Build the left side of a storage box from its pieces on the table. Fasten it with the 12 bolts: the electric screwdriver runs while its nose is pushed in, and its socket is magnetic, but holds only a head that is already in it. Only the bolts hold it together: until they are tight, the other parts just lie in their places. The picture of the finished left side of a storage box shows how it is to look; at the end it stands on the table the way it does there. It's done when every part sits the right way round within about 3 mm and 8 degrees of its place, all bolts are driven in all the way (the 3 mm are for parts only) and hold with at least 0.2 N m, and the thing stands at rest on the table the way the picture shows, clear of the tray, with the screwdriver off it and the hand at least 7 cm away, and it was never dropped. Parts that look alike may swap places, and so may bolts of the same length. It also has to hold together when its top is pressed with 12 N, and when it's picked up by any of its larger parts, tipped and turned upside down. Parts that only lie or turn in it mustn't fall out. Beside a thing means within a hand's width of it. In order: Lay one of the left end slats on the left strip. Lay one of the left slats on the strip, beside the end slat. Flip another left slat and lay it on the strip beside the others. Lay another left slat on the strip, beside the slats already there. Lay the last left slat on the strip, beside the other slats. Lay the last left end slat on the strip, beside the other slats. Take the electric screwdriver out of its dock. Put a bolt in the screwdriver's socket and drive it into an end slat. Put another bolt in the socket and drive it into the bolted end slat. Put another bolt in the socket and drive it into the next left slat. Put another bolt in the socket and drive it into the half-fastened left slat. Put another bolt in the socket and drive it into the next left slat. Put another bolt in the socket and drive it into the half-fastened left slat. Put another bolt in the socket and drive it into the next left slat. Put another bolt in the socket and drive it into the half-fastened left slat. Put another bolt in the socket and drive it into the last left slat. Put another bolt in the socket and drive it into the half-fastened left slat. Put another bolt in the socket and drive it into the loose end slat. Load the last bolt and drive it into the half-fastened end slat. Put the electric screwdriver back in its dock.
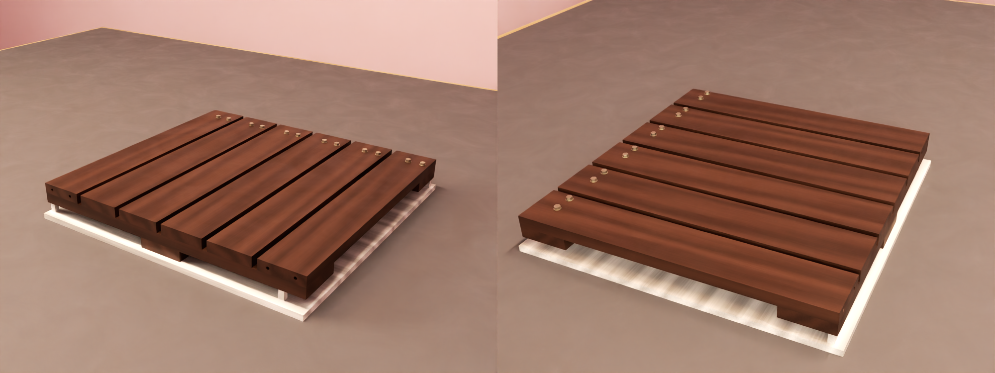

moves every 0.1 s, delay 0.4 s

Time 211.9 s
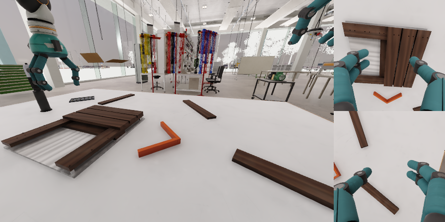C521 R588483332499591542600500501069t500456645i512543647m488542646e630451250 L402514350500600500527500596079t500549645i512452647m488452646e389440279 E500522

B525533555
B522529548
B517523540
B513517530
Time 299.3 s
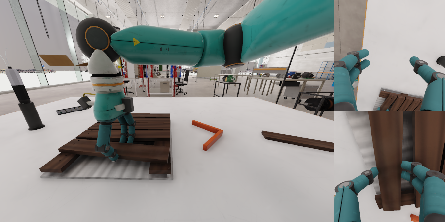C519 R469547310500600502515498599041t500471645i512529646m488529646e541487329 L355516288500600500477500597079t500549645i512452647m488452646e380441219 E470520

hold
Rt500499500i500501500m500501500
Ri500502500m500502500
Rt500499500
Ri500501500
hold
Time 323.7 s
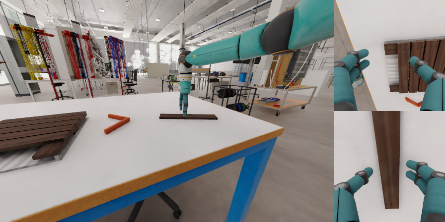C521 R523549383501600501504499600065t500459646i512540647m488541647e572480327 L356516287500600500477500597079t500549645i512452647m488452646e381441219 E470520

hold
hold
hold
hold
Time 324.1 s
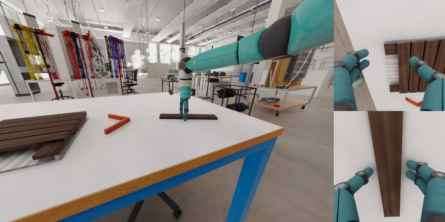C520 R521552382500600501504499600064t500459646i512540647m488540647e570480326 L354514286500600500477500597079t500549645i512452647m488452646e379439217 E470520

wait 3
Rt500501500i500499500m500499500
Rt500505500i500496500m500496500
Rt500508499i500494499m500494499
Rt500510499i500493499m500493499
Rt500513498i500491499m500491499
Rt500516497i500488499m500488499
Rt500517496i500487498m500487498
Rt500516496i500486498m500486498
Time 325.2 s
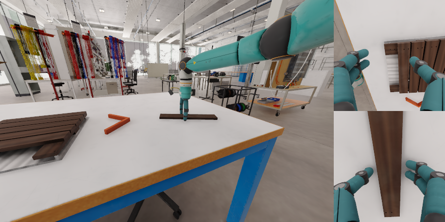C521 R523554383500600501504499600060t500461645i512538646m488538646e572483327 L356516287500600500477500597079t500549645i512452647m488452646e381441219 E470520

Rt500513497i500488498m500488498
Rt500519495i500483497m500484497
Rt500528490i500476494m500477494
Rt500529489i500476493m500476493
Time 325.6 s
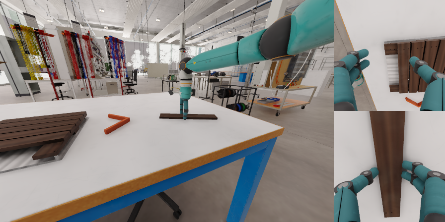C521 R523554383500600501504499600042t500471644i512530646m488530646e572483327 L356516287500600500477500597079t500549645i512452647m488452646e381441219 E470520

Rt500530488i500475492m500475492
R500501499
R500498499
R500494499
R501486500
R501478500
R500472499
R499469499
R500469501
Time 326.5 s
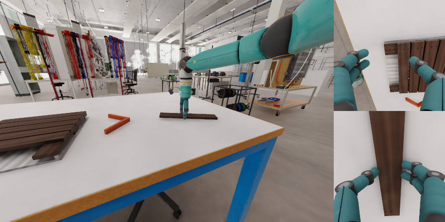C520 R521550381500600501504499600040t500472644i512530646m488529646e570480326 L354514286500600500477500597079t500549645i512452647m488452646e379439217 E470520

R499472501
R500480501
R500487500
hold
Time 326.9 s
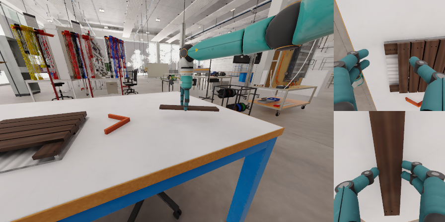C520 R521538381500600501504499600040t500472644i512530646m488529646e572475326 L354514286500600500477500597079t500549645i512452647m488452646e379439217 E470520

hold
hold
hold
hold
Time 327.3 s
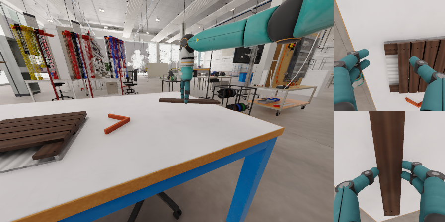C520 R521530381500600501504499600040t500472644i512530646m488529646e572471327 L354514286500600500477500597079t500549645i512452647m488452646e379439217 E470520

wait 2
B501504507
B503511521
R498499500 B504520536
B504527548
B505530554
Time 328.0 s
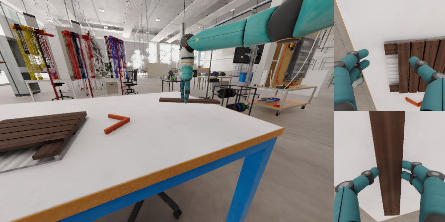C520 R521531381500600501504499600040t500472644i512530646m488529646e572471327 L354514286500600500477500597079t500549645i512452647m488452646e379439217 E470520

B505529554
B505526548
B504521539
B502513525
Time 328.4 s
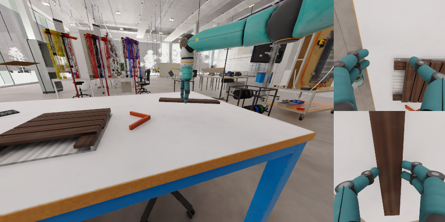C520 R517532382500600501502499600040t500472644i512530646m488529646e574472327 L353515282500600500474500597079t500549645i512452647m488452646e381440217 E470520

B501505510
hold
hold
hold
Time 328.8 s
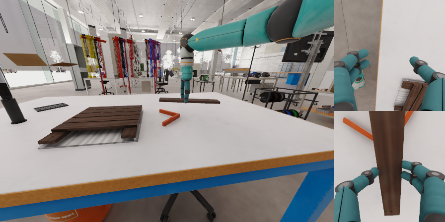C520 R520532385501600501501499600040t500472644i512530646m488529646e575472331 L357516284500600500474500597079t500549645i512452647m488452646e385440218 E470520

hold
R499499499
hold
hold
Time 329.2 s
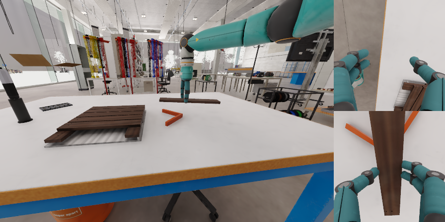C520 R523532385500600501502499600040t500472644i512530646m488529646e575472331 L358515286500600500475500597079t500549645i512452647m488452646e384440218 E470520

hold
hold
hold
hold
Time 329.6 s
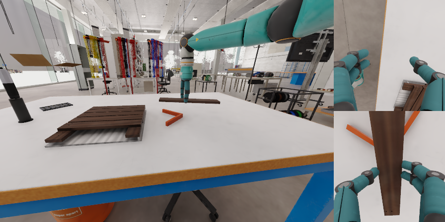C520 R523532385500600501502499600040t500472644i512530646m488529646e575472331 L358515286500600500475500597079t500549645i512452647m488452646e384440218 E470520

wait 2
R497499498500503500500
R493499496500508500500
R486500491500515500500
R477500484500525500500
R469499478500534500500
R464499475499541500500
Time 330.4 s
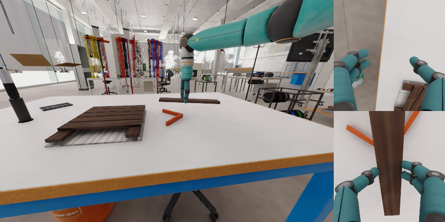C520 R522532385500600501504499600040t500472644i512530646m488529646e575472331 L358515286500600500475500597079t500549645i512452647m488452646e384440218 E470520

R462499474499545501500
R461500473500546501500
R461499472499546500500
R460497472499547500500
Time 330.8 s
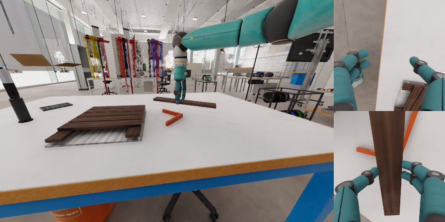C520 R513532378500600501538499592040t500472644i512530646m488529646e572473332 L358515286500600500475500597079t500549645i512452647m488452646e384440218 E470520

R460497472499546500500i500475492
R458498472499546500500
R459498472499546500500
R461499472499546500500
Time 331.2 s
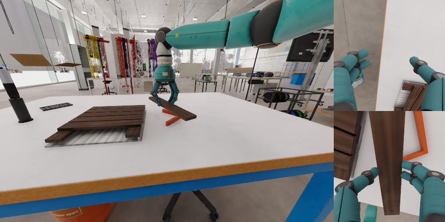C520 R497532366500600500588500548040t500472644i512530646m488529646e564475333 L358515286500600500475500597079t500549645i512452647m488452646e384440218 E470520

R461499472499547500500
R461499472500547500500
R460499472500546500500
R460499473499546500500
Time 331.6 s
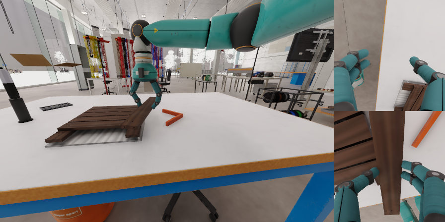C520 R479531354500600500598500481040t500472644i512530646m488529646e551477332 L358515286500600500475500597079t500549645i512452647m488452646e384440218 E470520

R462499475499544500500
R467500477499538500500
R474500481499530500500
R483500487500521500500
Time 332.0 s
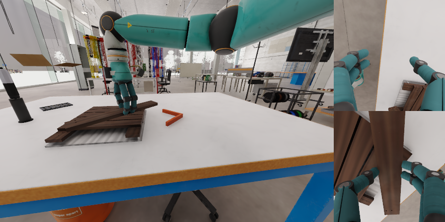C520 R462530341500600500563500423040t500472644i512530646m488529646e536479329 L358515286500600500475500597079t500549645i512452647m488452646e384440218 E470520

R490500493500512501500
hold
hold
R500500500500500500500
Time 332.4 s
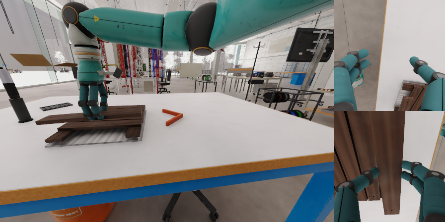C520 R448530331500600499512499401040t500472644i512530646m488529646e522479324 L358515286500600500475500597079t500549645i512452647m488452646e384440218 E470520

hold
hold
hold
hold
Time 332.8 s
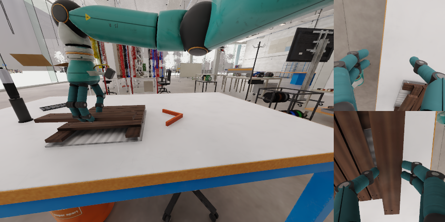C520 R445530329499600499501499400040t500472644i512530646m488529646e520480323 L358515286500600500475500597079t500549645i512452647m488452646e384440218 E470520

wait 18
R501501500
R501504500
R501510500
R501515499501500501500
R502519499
R503521500500500501500
